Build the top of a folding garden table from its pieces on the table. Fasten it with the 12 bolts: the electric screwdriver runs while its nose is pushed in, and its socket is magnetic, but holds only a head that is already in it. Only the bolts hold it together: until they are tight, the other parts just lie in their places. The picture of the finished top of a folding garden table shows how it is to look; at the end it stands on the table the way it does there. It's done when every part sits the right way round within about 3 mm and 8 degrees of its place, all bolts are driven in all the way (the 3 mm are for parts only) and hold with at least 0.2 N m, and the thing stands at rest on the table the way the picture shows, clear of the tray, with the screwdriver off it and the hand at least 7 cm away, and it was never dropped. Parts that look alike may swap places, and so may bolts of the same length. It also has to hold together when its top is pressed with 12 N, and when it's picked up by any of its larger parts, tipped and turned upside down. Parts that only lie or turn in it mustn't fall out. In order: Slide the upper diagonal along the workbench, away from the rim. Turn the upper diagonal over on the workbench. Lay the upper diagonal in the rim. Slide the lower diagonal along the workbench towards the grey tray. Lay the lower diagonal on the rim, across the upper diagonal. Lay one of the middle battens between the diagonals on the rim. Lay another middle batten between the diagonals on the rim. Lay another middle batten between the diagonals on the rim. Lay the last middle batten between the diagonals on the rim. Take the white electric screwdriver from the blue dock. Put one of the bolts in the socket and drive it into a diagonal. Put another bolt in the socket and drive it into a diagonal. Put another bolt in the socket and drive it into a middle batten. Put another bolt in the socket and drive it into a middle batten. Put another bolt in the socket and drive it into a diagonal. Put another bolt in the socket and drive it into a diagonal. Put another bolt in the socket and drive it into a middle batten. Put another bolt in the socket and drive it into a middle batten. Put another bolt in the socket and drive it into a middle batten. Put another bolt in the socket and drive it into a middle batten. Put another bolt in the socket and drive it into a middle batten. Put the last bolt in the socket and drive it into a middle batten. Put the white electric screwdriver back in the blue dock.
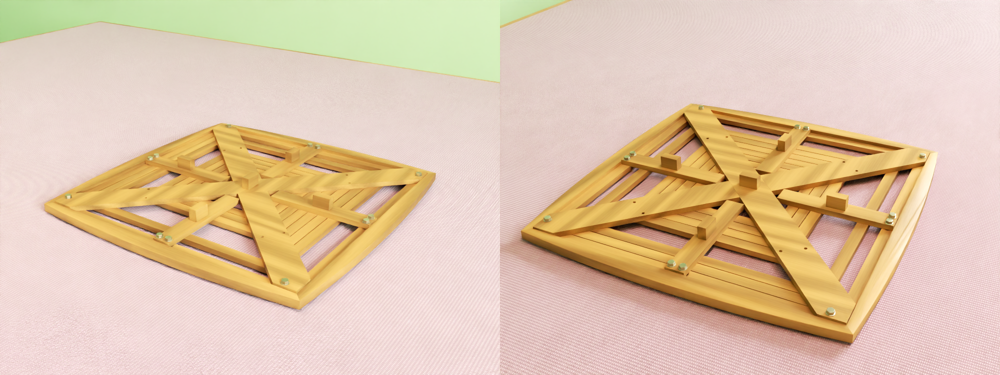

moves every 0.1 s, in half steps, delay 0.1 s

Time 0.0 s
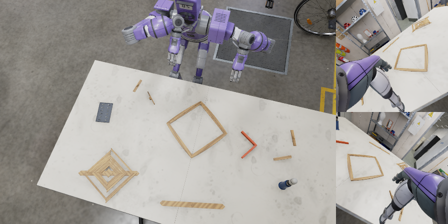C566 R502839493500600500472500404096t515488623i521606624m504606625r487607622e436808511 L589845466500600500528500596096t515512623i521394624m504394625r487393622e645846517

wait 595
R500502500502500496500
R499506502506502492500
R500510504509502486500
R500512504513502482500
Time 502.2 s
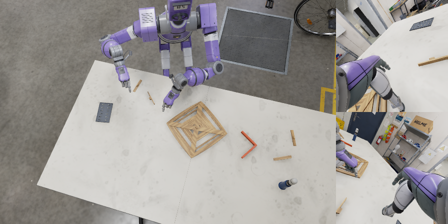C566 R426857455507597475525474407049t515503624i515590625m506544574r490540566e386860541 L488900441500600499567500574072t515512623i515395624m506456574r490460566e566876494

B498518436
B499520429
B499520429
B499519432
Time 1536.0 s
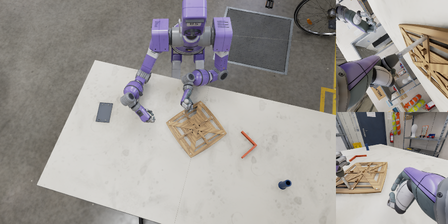C566 R464899418555582518533499405000t517536606i518557608m507544574r490540566e444894494 L527883420556507418583497556000t535436602i521461567m505462566r490465560e580906503

Lm501493493
hold
hold
R488498503499500502500 L503502499
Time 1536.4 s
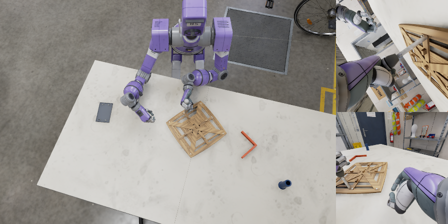C566 R464899418555582518533499405000t517536606i518557608m507544574r490540566e444894494 L527883420556507418583497556000t535436602i520461567m506462566r490465560e580906503

R472494509498502504500 L503498499
R442496519495504506500 L499500484512500494500
R416504527492506512500 L495506469527500491500
R400506534491508514500 L493512459536500490500m500492494
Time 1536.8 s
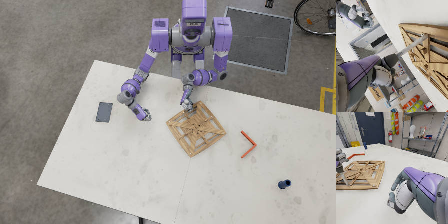C566 R453899422551585514530498405000t517536606i518557608m507544574r490540566e439893498 L527884417557513419582490556000t535436602i520461567m506462566r490465560e577905500

R401506537491508514500 L493514459537502491500e470482442
R401506539493508514500 L494518457537502491500e481474429
R404506539495506515500 L495518460537502491500i501492491e488468428
R400508539494506517500 L497512470529500494500m499493493e494470442
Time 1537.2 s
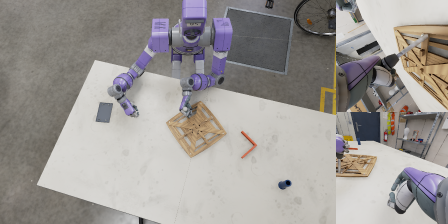C566 R432900429543590507525495403000t517536606i518557608m507544574r490540566e432891507 L525888409558531424582471550000t535436602i520461567m506462567r490465560e572900487

R399510536494508517500 L499504484515500496500
R400510534497508516500e474484523 L501494494e505490480
R395508534499508517500 L501486498r500493493
R396508532499508517500 L501474498
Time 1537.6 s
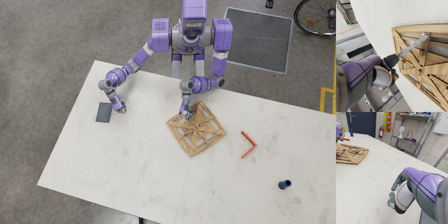C566 R413902436534594502521495402000t517536606i518557608m507544574r490540566e427889512 L525888407558534426581466548000t535436602i520461567m505462566r490465560e572897482

R397508531498508519500 L500466500
R400508532499506517500 L499470502
R398508533500508518500 L499478502502500501500
R398510533500508518500
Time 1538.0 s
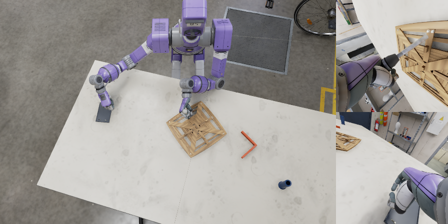C566 R388904443521598499516496401000t517536606i518557608m507544574r490540566e419881516 L525882407558534426581466548000t535436602i520461567m505462566r491465560e570896479

R401512535502508519500 Li501492490
R408516531503506517500 Lm500492494
R415524526504506515500 L500498500
R447536514502506510500
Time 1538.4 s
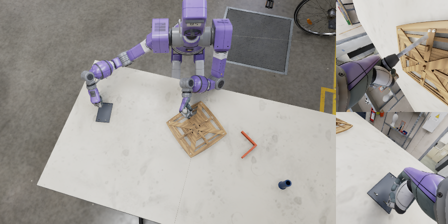C566 R368908450510600500511499401000t517536606i518557608m507544574r490540566e413874517 L525882407558535426581466548000t535436602i520461567m505462566r491465560e570895479

R477544507
R497532501
R500514500 Lr499493494
hold
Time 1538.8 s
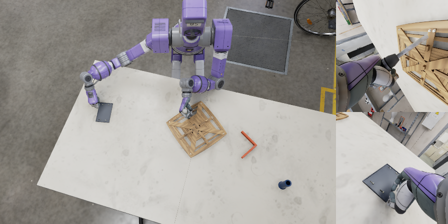C566 R365914450508600500510499400000t517536606i518557608m507544574r490540566e414875517 L525882407558535426581466548000t535436602i520461567m505462566r491465560e570895479

hold
hold
hold
hold
hold
hold
hold
hold
Lm501492493
hold
hold
hold
hold
Lm499492494
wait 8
Li500492491
hold
hold
hold
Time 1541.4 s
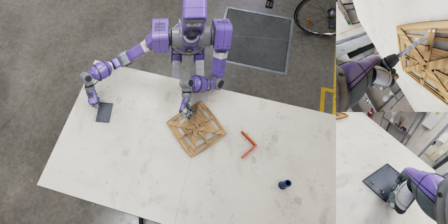C566 R365914450508600500510500400000t517536606i518557608m507544574r490540566e414875517 L525882407558535426581466548000t535436602i520461566m506463566r490465560e570895479

hold
hold
hold
hold
hold
hold
Li501492490m501493493
hold
hold
hold
hold
hold
Lm499492494
hold
hold
Lr499492494
hold
Li501492491
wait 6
Lr500493493
hold
Lm501493493
hold
hold
hold
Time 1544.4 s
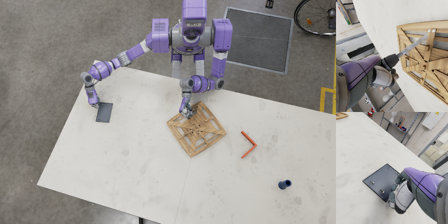C566 R365914450508600500510500400000t517536606i518557608m507544574r490540566e414875517 L525882407558535426581466548000t535436602i520461567m506462566r491465560e570895479

hold
hold
Lm499492494
hold
hold
hold
Lr499492494
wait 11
Lm500492493
hold
hold
hold
hold
hold
hold
hold
hold
hold
Lm501492494
hold
hold
hold
hold
Lm499493493
hold
hold
hold
hold
R502500501t500499500i500501500
R513504502499500502500t500498500i500502500
R529510505 Lm500492494
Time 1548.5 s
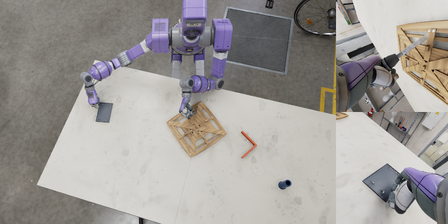C566 R365914450508600500510499400000t517536606i518558608m507544574r490540566e415876517 L525882407558535426581466548000t535436602i520461567m505462566r490465560e570895479

R531516506
R522520504
R511520501
R503516499502500501500
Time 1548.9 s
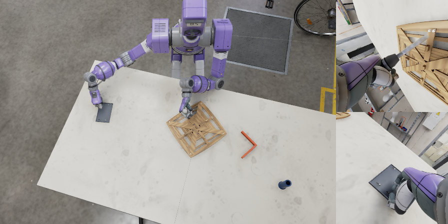C566 R371918451507600500510499400003t517534606i518559608m507544574r490540566e418880520 L525882407558535426581466548000t535436602i520461567m505462566r490465560e570895479

R500508500
hold
R500502500
Lr499493493
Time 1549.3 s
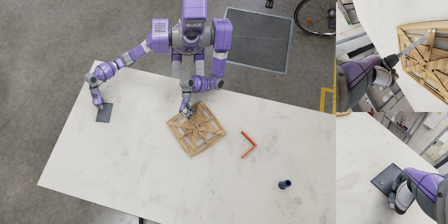C566 R371919451506600501510500400002t517534606i518559608m507544574r490540566e418881520 L525882407558535426581466548000t535436602i520461567m505462566r490465560e570895479

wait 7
R499500497 Li500492490
R501500494
R501502489
R501502489 Lr500492494
R502500487
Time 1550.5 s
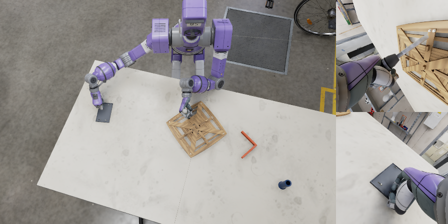C566 R371919450506600501510500400003t517534606i518559608m507544574r490540566e418880519 L525882407558535426581466548000t535436602i520461566m505462566r490465560e570895479

R502500487 Li501492490
R502500487 Lm500493493
R501502489
R501502489
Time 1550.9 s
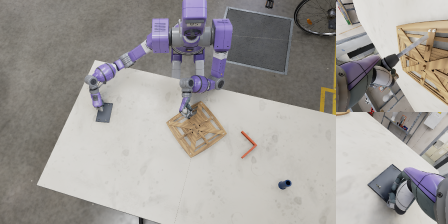C566 R371919447506600501510500400003t517534606i518559608m507544574r490540566e418880517 L525882407558535426581466548000t535436602i520461566m505462566r491465560e570895479

R502502492
hold
hold
R500500500
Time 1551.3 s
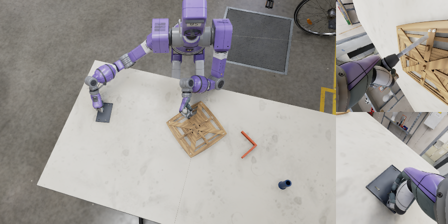C566 R371920446506600501510500400003t517534606i518559608m507544574r490540566e418880516 L525882407558535426581466548000t535436602i520461566m505463566r491465560e570895479

Lr499493493
Re492490512
Li501492491m500492494
hold
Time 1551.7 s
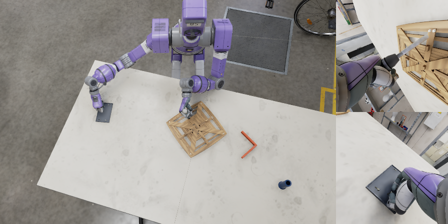C566 R371920446506600501510500400003t517534606i518559608m507544574r490540566e417878518 L525881406558535426581466548000t535436602i520462566m505463566r490465560e570895479

hold
R500496500
R500486500498504499500
R499480502498510499500
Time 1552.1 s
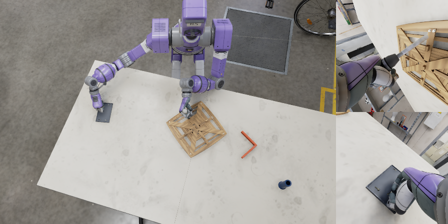C566 R371919446506600500509500400003t517534606i518559608m507544574r490540566e416878518 L525882406558535426581466548000t535436602i520462567m506462566r490465560e570895479

R500486504501520498500
R502494505501530498500
R502498505499538497500
R504498506499538497500 Lr500492494
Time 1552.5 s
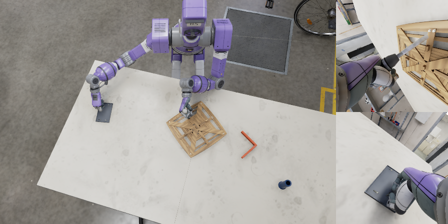C566 R371917446508600499492500400003t517534606i518559608m507544574r490540566e418880521 L525882407558535426581466548000t535436602i520462567m506462566r490465560e570895479

R504498506499538497500
R504498506499540497500
R501500507499540497500
R502500505499540497500
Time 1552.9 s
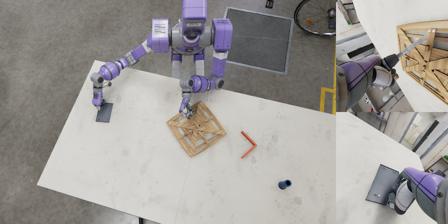C566 R372916448509600496465499406003t517534606i518559608m507544574r490540566e422885524 L525882407558535426581466548000t535436602i520461567m506462566r491465560e570895479

R502500505499540497500
R504500506499538497500
R503498508497540496500
R503498508498540499500 Lr499492494
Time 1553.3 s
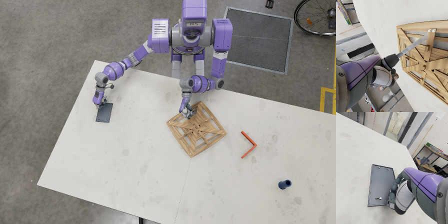C566 R373916449509599492437499423003t517534606i518559608m507544574r490540566e428891526 L525882407558535426581466548000t535436602i520461567m506462566r491465560e570895479

R504498506498540499500
R504500506498538499500e529522485
R504500506498538499500
R504498506498538499500
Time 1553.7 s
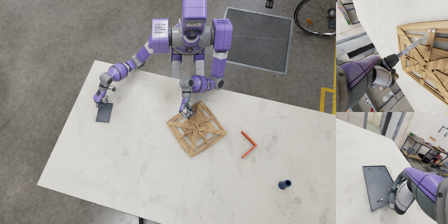C566 R373916450508599488419499441003t517534606i518559608m507544574r490540566e433894525 L525882407558535426581466548000t535436602i520461567m506462566r491465560e570895479

R504500506499540497500
R505500504496540498500
R505500504496540498500
R504500506498540499500
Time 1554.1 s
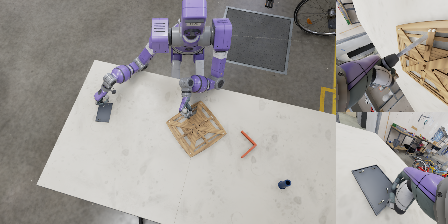C566 R374916451505599483405499470003t517534606i518559608m507544574r490540566e440898520 L525882407558535426581466548000t535436602i520461567m506462566r491465560e570895479

R503500508498540499500
R504500506498540499500
R504500506498538499500 Lr499493493
R504498506497538501500
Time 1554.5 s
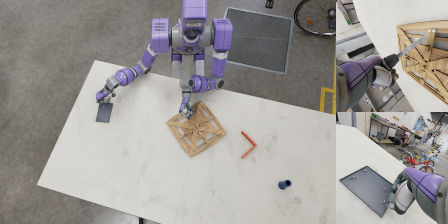C566 R374915452500598481400500498003t517534606i518559608m507544574r490540566e444900514 L525882407558535426581466548000t535436602i520461567m506462566r490465560e570895479

R504498506497538501500
R505498504498538499500
R505500504498534499500
R505500504500526500500
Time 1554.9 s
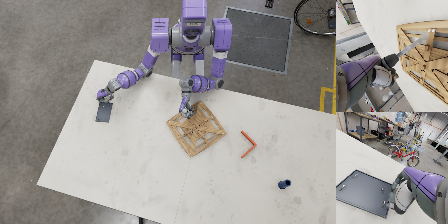C566 R375915454495598480403500524003t517534606i518559608m507544574r490540566e448901508 L525882407558535426581466548000t535436602i520461567m506462566r490465560e570895479

R501500503500514500500
hold
hold
hold
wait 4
